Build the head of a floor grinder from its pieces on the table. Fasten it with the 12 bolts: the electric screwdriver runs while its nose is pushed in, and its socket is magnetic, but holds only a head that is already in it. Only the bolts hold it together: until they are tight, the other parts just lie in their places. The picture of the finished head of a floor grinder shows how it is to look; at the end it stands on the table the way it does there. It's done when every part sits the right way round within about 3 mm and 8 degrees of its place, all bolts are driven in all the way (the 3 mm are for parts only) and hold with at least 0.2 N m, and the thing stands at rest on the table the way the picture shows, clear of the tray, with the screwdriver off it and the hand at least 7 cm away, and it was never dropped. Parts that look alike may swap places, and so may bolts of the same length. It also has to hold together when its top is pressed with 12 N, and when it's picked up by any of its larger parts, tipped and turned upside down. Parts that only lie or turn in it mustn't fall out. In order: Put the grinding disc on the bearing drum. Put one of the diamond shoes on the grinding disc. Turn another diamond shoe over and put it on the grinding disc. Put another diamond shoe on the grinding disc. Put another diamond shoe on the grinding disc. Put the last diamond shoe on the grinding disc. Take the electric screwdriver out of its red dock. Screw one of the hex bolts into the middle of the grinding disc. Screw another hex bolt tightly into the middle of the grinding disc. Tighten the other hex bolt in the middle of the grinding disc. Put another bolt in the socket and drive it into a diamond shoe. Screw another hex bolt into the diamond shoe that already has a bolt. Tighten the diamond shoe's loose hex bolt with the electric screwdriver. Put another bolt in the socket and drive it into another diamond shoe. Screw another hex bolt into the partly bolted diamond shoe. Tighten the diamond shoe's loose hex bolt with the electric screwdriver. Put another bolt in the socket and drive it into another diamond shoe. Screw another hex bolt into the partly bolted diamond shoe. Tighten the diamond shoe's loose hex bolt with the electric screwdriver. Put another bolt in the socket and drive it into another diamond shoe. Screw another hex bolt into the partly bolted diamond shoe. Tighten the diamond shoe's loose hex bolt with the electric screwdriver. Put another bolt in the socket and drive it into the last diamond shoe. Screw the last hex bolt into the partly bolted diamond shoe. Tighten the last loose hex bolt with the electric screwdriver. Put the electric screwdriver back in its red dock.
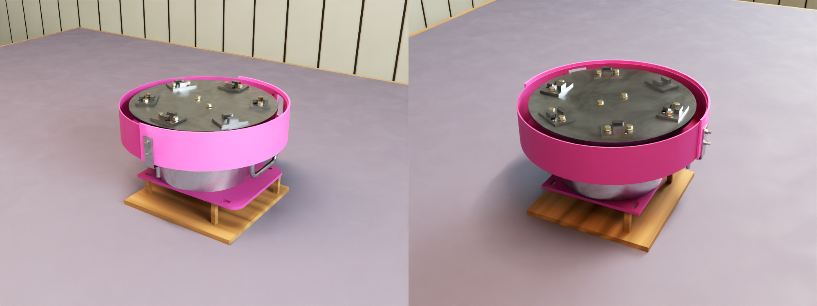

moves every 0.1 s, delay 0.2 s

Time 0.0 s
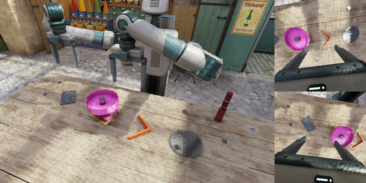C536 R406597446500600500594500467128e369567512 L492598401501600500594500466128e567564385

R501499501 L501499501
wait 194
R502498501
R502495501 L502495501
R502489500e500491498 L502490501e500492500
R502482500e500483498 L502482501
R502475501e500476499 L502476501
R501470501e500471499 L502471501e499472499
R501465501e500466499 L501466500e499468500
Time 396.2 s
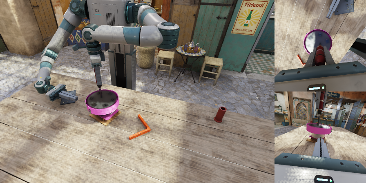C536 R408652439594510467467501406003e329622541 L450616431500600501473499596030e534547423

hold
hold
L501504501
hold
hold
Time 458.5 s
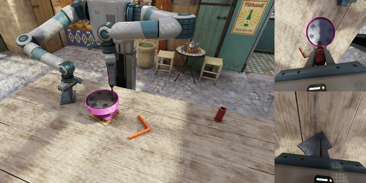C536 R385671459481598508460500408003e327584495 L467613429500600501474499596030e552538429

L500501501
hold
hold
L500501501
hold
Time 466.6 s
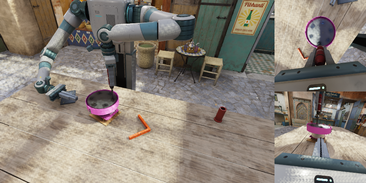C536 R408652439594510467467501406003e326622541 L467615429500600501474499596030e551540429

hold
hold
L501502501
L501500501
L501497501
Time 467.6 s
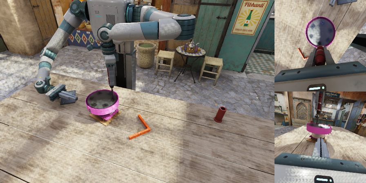C536 R407652439594510467467501406003e326622541 L467614429500600502474499596030e552539429

L499497490e498497499
L500501493
hold
hold
L500499501
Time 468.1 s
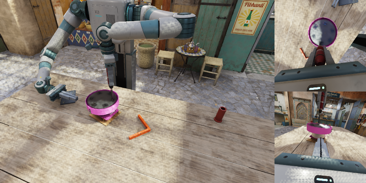C536 R408652439594510467467501406003e326622541 L467612424500600501474499596030e551538429

hold
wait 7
L500500501
L501501500
L501502500
hold
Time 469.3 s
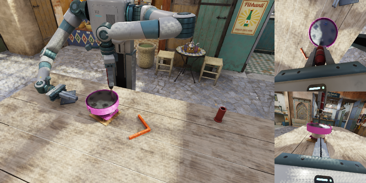C536 R408652439594510467467501406003e326621541 L467613424500600501474499596030e551538429

L500501501
hold
L500501501
hold
L500502501
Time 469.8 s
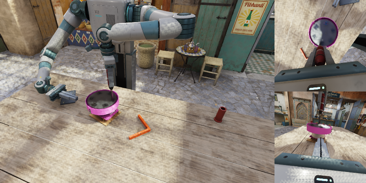C536 R408652439594510467467501406003e326621541 L467613424500600501474499596030e551538429

hold
hold
L500502501
hold
hold
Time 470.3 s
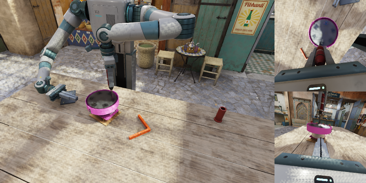C536 R408652439594510467467501406003e326621541 L467614424500600501474499596030e551538429

L500502501
L500503501
hold
L500503502
L501503502
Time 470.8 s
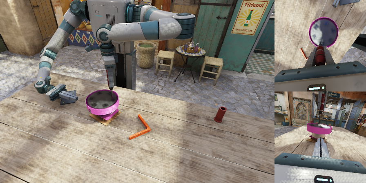C536 R408652439594510467467501406003e327621541 L467614424500600501474499596030e551538429

hold
hold
L501502501
hold
hold
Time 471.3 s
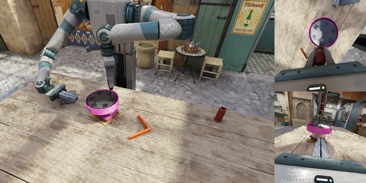C536 R408652439594510467467501406003e326621541 L467614424500600501474499596030e551539429

L501502501
hold
hold
L501503501
hold
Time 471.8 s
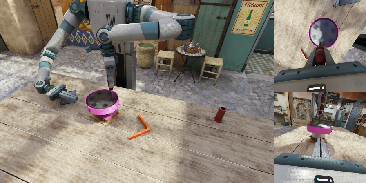C536 R408652439594510467467501406003e326621541 L467615424500600501474499596030e551539429

hold
hold
L501503501
hold
hold
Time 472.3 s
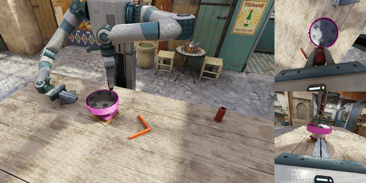C536 R408652439594510467467501406003e326621541 L467615424500600501474499596030e551539429

L501503501
hold
L501504501500500500500
L501504501
L501504501
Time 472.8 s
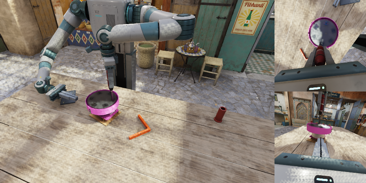C536 R408652439594510467467501406003e327621541 L467615424500600501474499596030e551539429

L501504501
hold
hold
hold
hold
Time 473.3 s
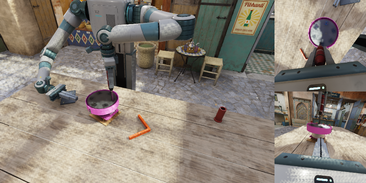C536 R408652439594510467467501406003e326621541 L467615424500600501473499596030e552539429

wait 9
L501501501
L501498501
L500493501
L498488502500499500500
L491486504500496500500
L481482507500493500500
L466486511500488500500
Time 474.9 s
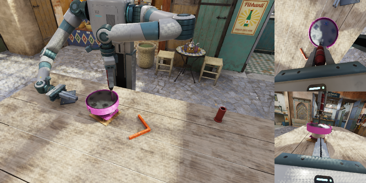C536 R408652439594510467467501406003e326622541 L466613424500600501472499596030e551538429

L453490513500483500500e453491484
L443494516500479500500
L439495518500477500500
L437495519499476500500
L437495519499476501500
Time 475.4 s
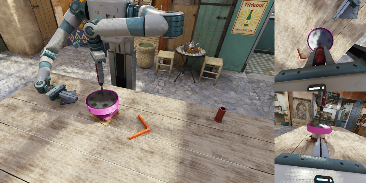C536 R408652439594510467467501406003e326622541 L451609428500600501453499588030e538535424

L439495518499475501500e436495494
L442496517500473501500
L448496515500470501500
L453497514500466501500
L460499514500463500500
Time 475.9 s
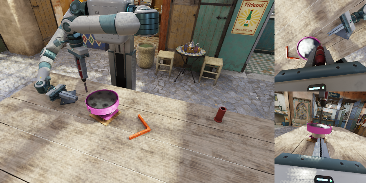C536 R408652439594510468467501406003e326622541 L425608436500600501425500566030e511533421

L466503513500462500500
L473509510500466500500
L480515507499472501500
L488520504499481501500
L495520503499489501500
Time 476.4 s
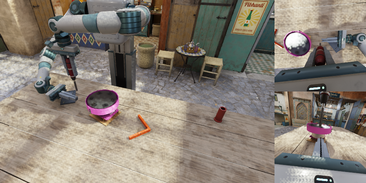C536 R407652439594510467467501406003e326622541 L410610441500600501402500521030e493533422

L499516501500495500500
L501510501
L501505500
hold
hold
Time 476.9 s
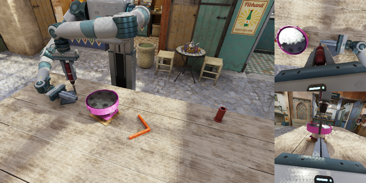C536 R407652439594510467467501406003e326622541 L407617441500600500400500508030e489538422

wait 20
L501499499
L500501495
L500503494
L500504496
L501503499
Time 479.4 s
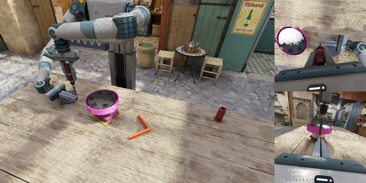C536 R407652439594510467467501406003e326622541 L407618440500600500400500508030e489538422

L501503501
L501503501
L501503501
L501503501500508500500
L502503501500519500500e500502500
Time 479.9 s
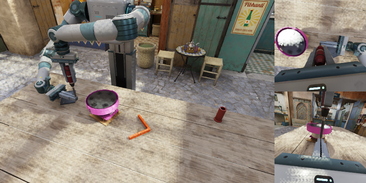C536 R407652439594510467467501406003e326622541 L407620439500600500400500508030e489540422

Re503498497 L502502501500529500500
R501498500 L502501500500534500500
L502500500500536501500
L502501501500537500500
L502500501500537500500
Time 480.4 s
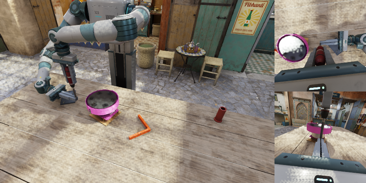C536 R407652439594510467467501406003e326622541 L407621439500600500406500534030e489539422

L502499501500537500500
L501499501500536500500
L501498501501536500500
L501499501501536500500
L501499500501537500500
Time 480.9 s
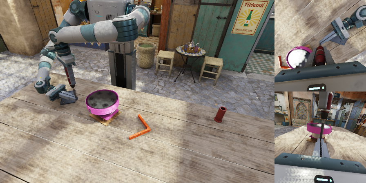C536 R407652439594510468467501406003e326621541 L407622439500600500436500577030e489540422

L501499500500537500500
L501499501500537500500
L502499501500536500500
L501498501501536500500
L501498501501536500500
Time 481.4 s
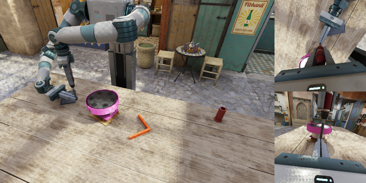C536 R407652439594510467467501406003e326621541 L407622439500600501483499599030e489541422

L501499501501537500500e499500500
Re501501498 L501499501500537500500
L501499501500537500500
R501499501 L501499501500536500500
L501498501501536500500
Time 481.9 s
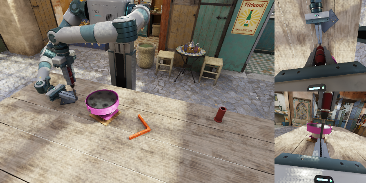C536 R407652439594510468467501406003e327621541 L407622439500600501534499594030e489541422

L501498501501528500500
hold
L502499501500507500500
hold
hold
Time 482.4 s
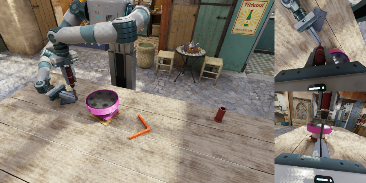C536 R407652439594510468467501406003e326622541 L407622439501600501571499570030e489542422

hold
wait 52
R501499501499500500506
L501498501
R499499501499500501504 L501497501
R493500504498500503500 L501494501
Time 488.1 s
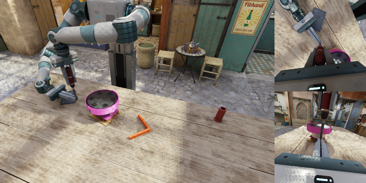C536 R407652439594510467467501406008e326622541 L407622439501600501572499569030e489542422

R485501507495500506500 L503489501500498500500
R478503511490499513500 L507483500500493500500
R475505514484497519500 L513477498500486500500e513484499
R477505516479495525500 L522471496500477500500
R481506518476493529500 L530467494500469500500
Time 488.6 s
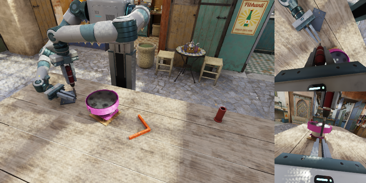C536 R403653441593514467468494406012e323620543 L407619439501600501571499571030e489540422

R485505518475491532500 L538468495500465500500
R487505518475488534500 L544472496500465500500
R487505518475486534500e476466502 L550479500500467500500
R487505519476484534500 L556486503500470500500
R487505519477482534500 L560491505500473500500
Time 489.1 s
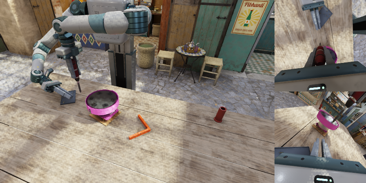C536 R395655448585541467488454412012e312610549 L419608437500600501537499593030e502532421

R487505519479480534500 L563496507501475500500
R487504518481478534500 L565497508501476500500
R486504519482477534500 L564499508501476499500e562499513
R485504519484475534500 L558501507500479499500
R484504519485474533497 L548504506500482499500
